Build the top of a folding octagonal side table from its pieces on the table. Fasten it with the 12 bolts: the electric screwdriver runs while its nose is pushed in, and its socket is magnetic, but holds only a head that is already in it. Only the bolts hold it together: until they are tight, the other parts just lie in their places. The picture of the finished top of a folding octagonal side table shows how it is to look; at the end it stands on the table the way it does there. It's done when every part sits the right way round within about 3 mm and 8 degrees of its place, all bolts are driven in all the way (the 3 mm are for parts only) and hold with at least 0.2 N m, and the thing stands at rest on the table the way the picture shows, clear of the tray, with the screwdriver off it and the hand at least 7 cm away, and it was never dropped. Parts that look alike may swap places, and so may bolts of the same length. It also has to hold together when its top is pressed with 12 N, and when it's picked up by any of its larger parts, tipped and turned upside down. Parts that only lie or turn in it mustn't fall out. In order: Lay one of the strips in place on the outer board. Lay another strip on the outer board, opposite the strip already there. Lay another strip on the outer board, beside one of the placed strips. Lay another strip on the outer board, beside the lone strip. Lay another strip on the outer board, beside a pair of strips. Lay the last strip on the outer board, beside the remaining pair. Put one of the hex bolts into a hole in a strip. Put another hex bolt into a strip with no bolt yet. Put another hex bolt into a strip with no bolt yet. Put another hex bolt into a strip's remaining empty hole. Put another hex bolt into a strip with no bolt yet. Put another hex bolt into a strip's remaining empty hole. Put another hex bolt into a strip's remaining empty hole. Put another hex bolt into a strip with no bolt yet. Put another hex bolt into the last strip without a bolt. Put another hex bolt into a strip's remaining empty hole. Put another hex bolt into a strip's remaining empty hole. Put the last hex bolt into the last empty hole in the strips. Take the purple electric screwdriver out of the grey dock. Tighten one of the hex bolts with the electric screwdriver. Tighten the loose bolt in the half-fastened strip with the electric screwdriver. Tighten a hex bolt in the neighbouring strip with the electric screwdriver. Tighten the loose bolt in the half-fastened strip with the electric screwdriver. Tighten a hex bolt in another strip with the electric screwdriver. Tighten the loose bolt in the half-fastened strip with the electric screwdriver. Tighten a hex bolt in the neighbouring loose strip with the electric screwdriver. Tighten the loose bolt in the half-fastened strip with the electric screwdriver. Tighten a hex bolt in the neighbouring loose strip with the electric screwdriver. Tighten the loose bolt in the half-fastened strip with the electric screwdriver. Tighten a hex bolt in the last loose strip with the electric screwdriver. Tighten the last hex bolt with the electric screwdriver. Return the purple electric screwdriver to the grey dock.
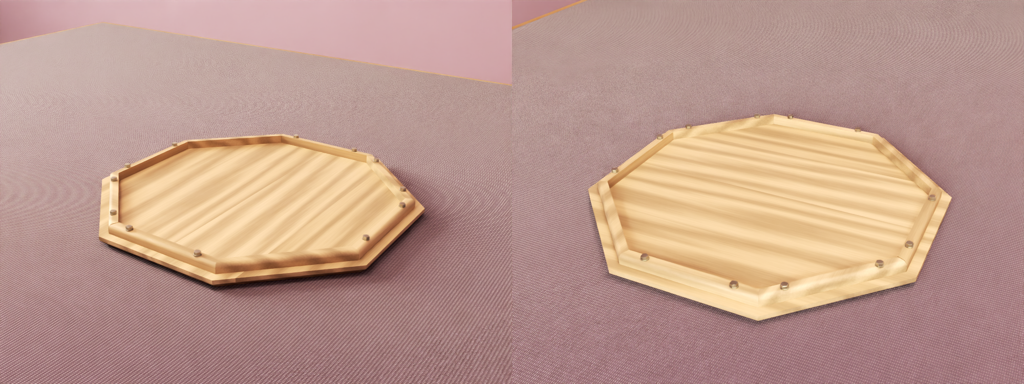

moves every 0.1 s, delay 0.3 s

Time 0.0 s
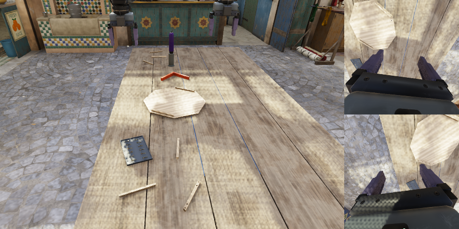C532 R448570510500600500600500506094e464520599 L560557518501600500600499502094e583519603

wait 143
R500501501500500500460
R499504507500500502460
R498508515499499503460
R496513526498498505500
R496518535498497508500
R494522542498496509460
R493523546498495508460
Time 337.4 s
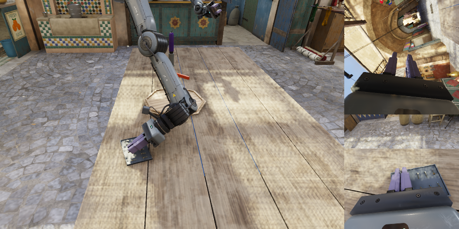C532 R462637409421555474468499595006e482559481 L568543608505479402563577487026e519504717

hold
hold
hold
hold
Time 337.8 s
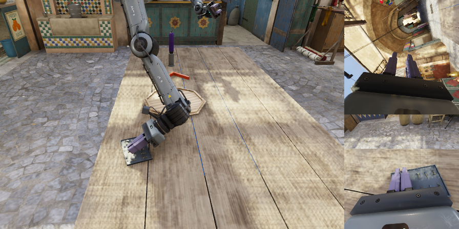C532 R462637409421555474468499595006e474561480 L568543608505479402563577487026e519504717

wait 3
R501500500500500499500
R503498501497500498500
R506496501494500497500
R511493501490501494500e485502499
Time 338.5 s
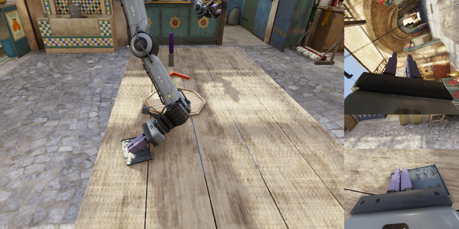C532 R462637409421555474468499595006e474561480 L568543608505479402563577487026e519504717

R515491501487501491500e469499490
R516492503486501490500e462495483
R517493507487502489500
R518493510487503487500
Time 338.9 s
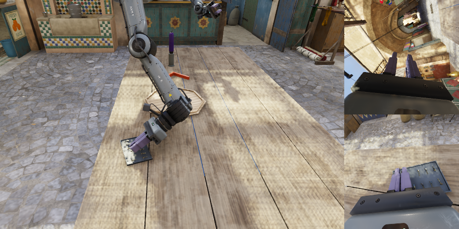C532 R465635409424558469469510594006e471562480 L568543608505479402563577487026e519504717

R519493511487503486500
R518495513488503486500
R518496514489503485500
R518497516490504485500
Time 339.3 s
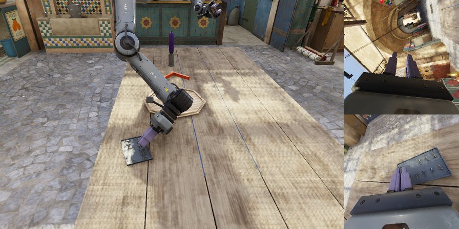C532 R473632412434562458475535590006e457559473 L568543608505479402563577487026e519504717

R517498518491505485500
R517499520492505484500
R517500521493505483500e485500503
R516500523494505483500e485501505
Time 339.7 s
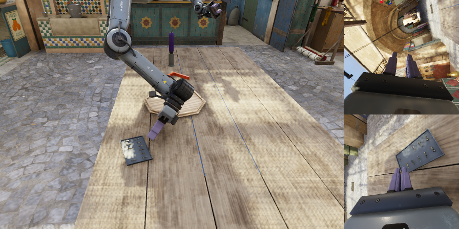C532 R482630418446567449489554583006e449555469 L568543608505479402563577487026e519504717

R514499524495506483500e487500504
R514499524496506483500e488501504
R514500525496507483500e489502505
R513500527497507483500e489502506
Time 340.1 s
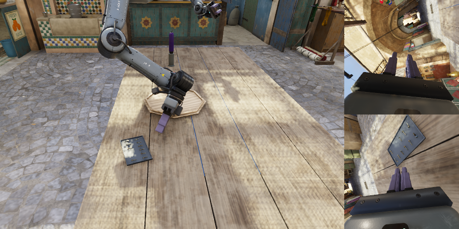C532 R489629428460573445511563577006e444555469 L568543608505479402563577487026e519504717

R513500528499507483500e488503508
R511500528500508483500e487504510
R509501528500509484500e486504512
R509502527500509484500
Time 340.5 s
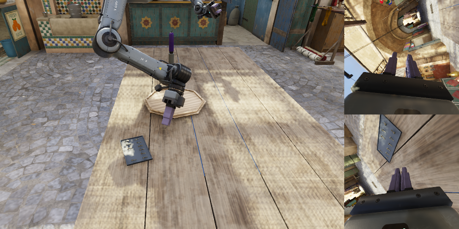C532 R496629439474579444535562571006e439555471 L568543608505479402563577487026e519504717

R510502527501509484500e486508518
R509502529502509484500e482508520
R507502528503509484500e482508522
R507502528504510484500
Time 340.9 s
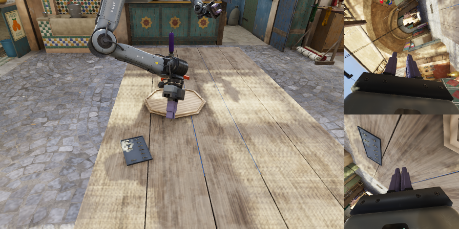C532 R501630451488583446559550564006e434557476 L568543608505479402563577487026e519504717

R507503528504510485500
R507505528504510485500e482512548
R506506526505510485500
R505506523505510486500
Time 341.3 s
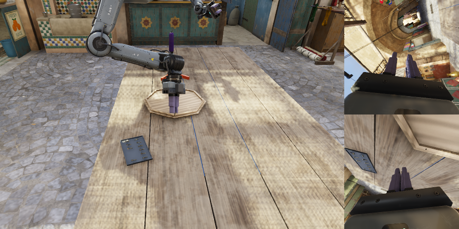C532 R504631464501587451578530555006e426562487 L568543608505479402563577487026e519505717

R504506520505510488500
R504504514504507492500
R502502509502504495500
R500501504501502497500
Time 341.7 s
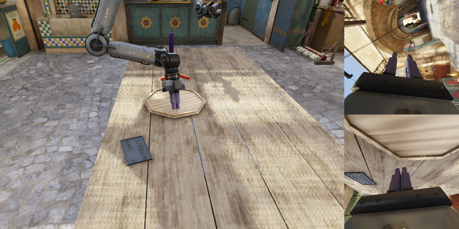C532 R507633475513589457590508543006e419566509 L568543608505479402563577487026e519504717

R500501502
hold
hold
hold
